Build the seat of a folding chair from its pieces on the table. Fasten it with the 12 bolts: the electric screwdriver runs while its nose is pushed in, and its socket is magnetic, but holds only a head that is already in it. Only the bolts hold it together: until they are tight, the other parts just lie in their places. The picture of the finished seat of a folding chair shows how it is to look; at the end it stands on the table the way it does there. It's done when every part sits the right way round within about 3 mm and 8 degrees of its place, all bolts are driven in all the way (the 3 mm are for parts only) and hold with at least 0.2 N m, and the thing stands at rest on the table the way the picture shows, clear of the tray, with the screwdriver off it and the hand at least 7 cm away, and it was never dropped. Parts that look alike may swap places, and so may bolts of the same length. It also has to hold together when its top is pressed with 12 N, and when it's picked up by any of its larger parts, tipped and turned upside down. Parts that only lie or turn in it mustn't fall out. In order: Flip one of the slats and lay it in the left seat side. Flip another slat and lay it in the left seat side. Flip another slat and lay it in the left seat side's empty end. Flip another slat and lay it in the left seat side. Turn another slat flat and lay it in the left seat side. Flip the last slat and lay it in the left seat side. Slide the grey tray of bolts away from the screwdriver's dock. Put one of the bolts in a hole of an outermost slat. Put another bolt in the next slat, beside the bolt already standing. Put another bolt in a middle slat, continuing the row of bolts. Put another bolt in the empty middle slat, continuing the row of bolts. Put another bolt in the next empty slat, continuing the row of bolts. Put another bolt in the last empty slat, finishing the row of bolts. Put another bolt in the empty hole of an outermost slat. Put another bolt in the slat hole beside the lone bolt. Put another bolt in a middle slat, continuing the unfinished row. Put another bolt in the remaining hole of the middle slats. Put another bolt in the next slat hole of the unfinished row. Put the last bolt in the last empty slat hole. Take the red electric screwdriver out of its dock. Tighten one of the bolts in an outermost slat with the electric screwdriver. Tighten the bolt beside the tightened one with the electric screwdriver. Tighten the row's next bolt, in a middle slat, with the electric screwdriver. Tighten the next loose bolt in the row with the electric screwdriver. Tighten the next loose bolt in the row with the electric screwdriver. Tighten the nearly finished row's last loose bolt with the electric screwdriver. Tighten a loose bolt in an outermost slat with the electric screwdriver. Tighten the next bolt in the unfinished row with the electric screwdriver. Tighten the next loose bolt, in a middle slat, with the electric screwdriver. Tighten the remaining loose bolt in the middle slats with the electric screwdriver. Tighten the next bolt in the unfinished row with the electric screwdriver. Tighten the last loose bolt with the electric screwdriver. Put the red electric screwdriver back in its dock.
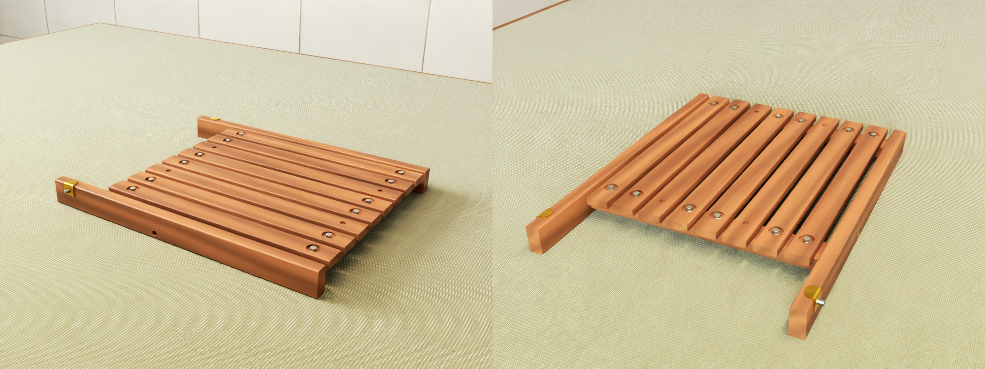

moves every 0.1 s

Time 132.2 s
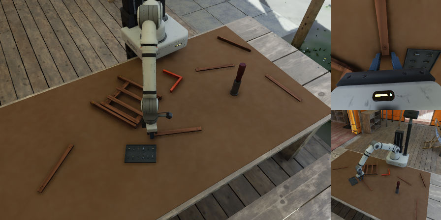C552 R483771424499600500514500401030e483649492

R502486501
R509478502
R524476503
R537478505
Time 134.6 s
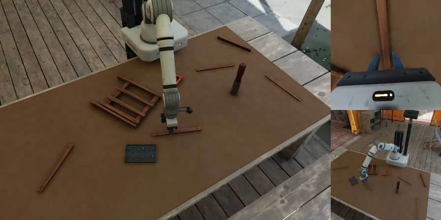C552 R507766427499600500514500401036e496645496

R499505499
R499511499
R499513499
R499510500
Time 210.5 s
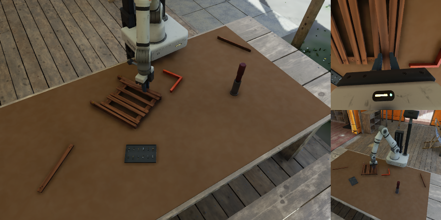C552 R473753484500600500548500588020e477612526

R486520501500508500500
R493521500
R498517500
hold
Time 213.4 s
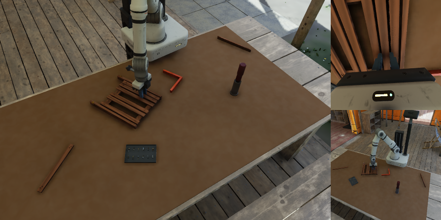C552 R470765485500600500554500584020e474619517

hold
R500500500
hold
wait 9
R500500500500500500515
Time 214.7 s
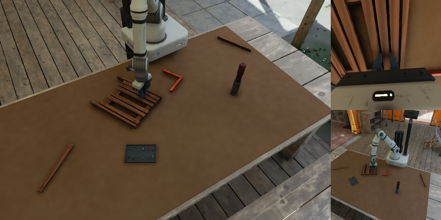C552 R470765485500600500554500584020e474619517

R500500500500500500504
hold
hold
hold
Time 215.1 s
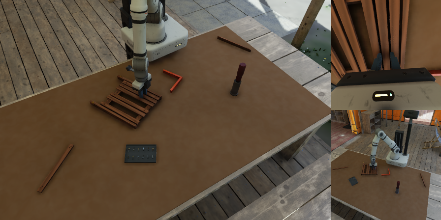C552 R470765485500600500554500584025e474619517

hold
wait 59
R500493500
R501483500500499500506
R510478500500496500500
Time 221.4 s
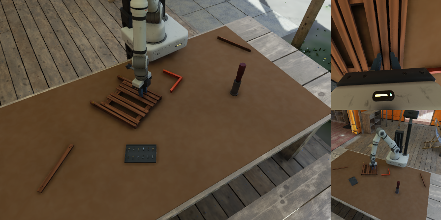C552 R471761485500600500553500585030e474617519

R522480500500491500500
R532488500500486500500
R538494500500483500500
R542498500500481500500
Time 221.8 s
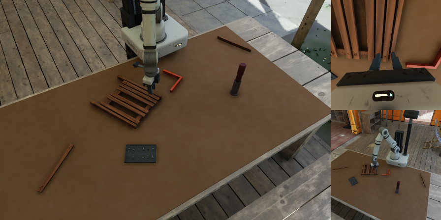C552 R482756485500600500538500593031e482613524

R544499499500481500500
R543499500500481500500
R542499501501482499500
R542499502501482499500
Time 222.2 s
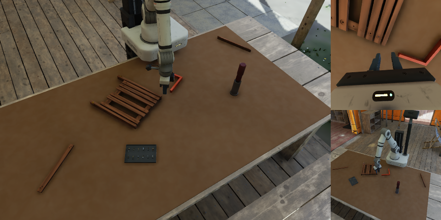C552 R503756485500600500507500600031e493613525

R541500503500481499500
R540499505500481500500
R540498506500482500500
R540498508500482499500
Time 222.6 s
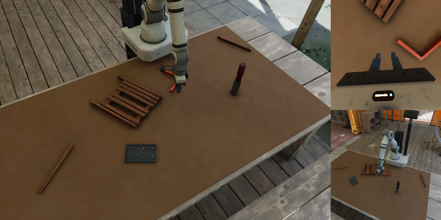C552 R520755487499600500480500598031e503614527

R540499511500481499500
R539499513500481499500
R538498515500481500500
R538497518500482500500
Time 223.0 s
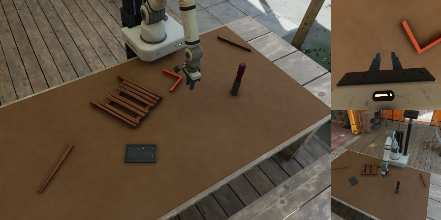C552 R534755492500600500457500590031e512615530

R538498521500482499500
R537498524500481499500
R535498526501481500500
R535498529501482500500
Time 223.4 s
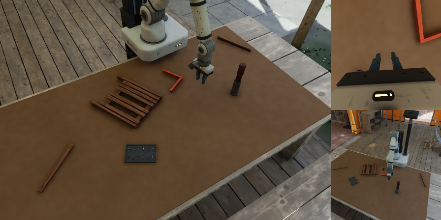C552 R552754503499600500431499573031e521614537

R535498530500482500500
R536498530500481499500
R537498528500481499500
R536499528501482500500
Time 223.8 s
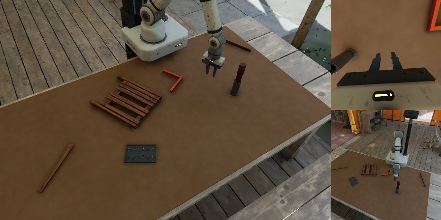C552 R567753516500600500414500551031e529615544

R534500530501482500500
R532500532500481500500
R531499534500481499500
R530499534500481499500
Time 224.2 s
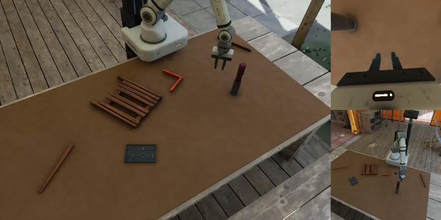C552 R581753530500600500403500526031e536616552

R529498534501482500500
R527498536501482500500
R525498539500481500500
R522499541500481500500
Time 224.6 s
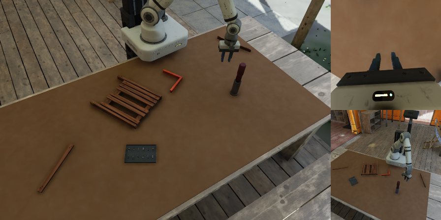C552 R592752545499600499400499498031e541617561

R521499541501482500500
R520499542501482499500
R519499544500481499500
R517499546500481500500
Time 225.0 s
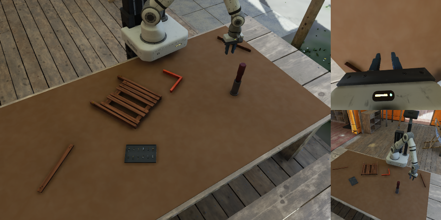C552 R601752564500600499404500471031e545618571

R514499547500482500500
R512499548501482500500
R511498549501481500500
R510498550501481500500
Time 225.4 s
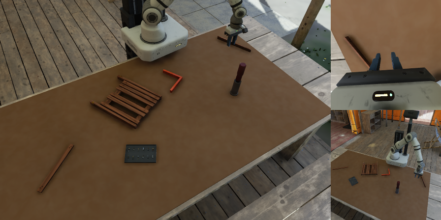C552 R605752581500600500414499449031e548620582

R510498551500482500500
R508499551500482500500
R508500550501481500500
R506506542501484500500
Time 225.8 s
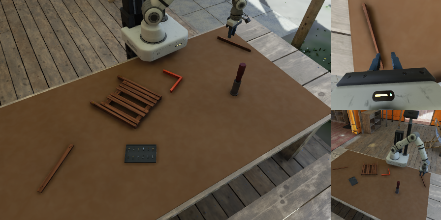C552 R609752605499600500433499425031e549622593

R505514531500489500500
R503519518500494499500
R501520508501497499500
R500513501501499500500
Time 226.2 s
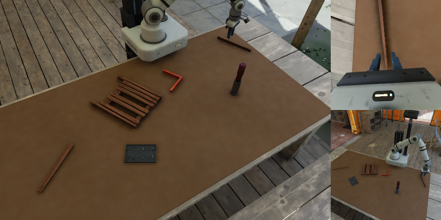C552 R610759612500600500440500420031e553627599

R500505500
R500501500
hold
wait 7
R500500500500500500493
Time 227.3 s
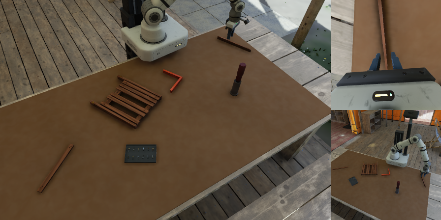C552 R610760612500600500440500420031e554628599

R500504500
R501512501
R501516502
R501514502
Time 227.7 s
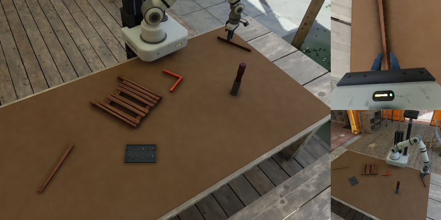C552 R611765613500600500440500420024e557631599

R500511501
R500509500
R500506500
hold
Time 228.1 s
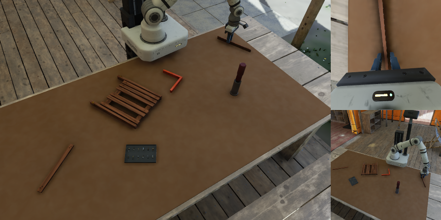C552 R611768613500600500440500420024e559633600

hold
R500500500
hold
R500500500500500500476
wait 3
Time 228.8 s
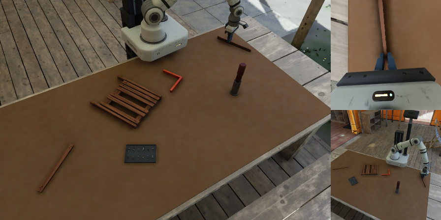C552 R611768613500600500440500420008e559633600

hold
hold
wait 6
R500496500
R500486499
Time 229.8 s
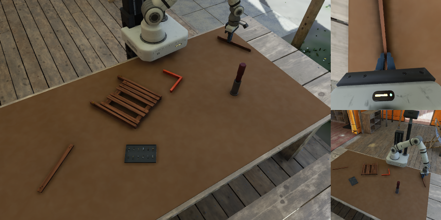C552 R611767613500600500440500420007e558633600

R501479496501498499500
R505479489504494497500
R509484482508491495500
R513490478510488494500
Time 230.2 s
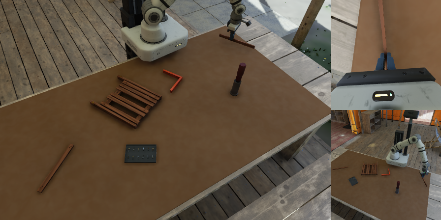C552 R613759607504600508448509415007e555627595

R513495476511487494500
R513497475511487494500
R512498474512487494500
R511498474512486495500
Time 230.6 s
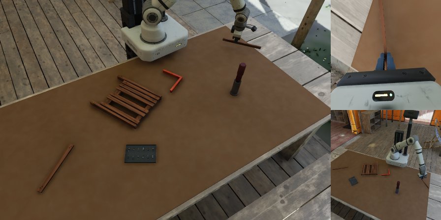C552 R618758597509596526466528410007e556627583

R511498475512486496500
R511499476512486496500
R511499476512486497500
R510500476512486498500
